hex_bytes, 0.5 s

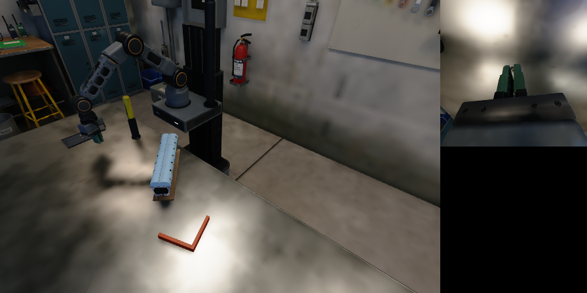R -574 652 866, 9 99 -5, -44 -1 -90, 6. Base. Camera 1476, 1 62 79, 100 -2 0

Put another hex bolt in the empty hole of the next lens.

D8582B7CC87ABCF5EDFFF800800800
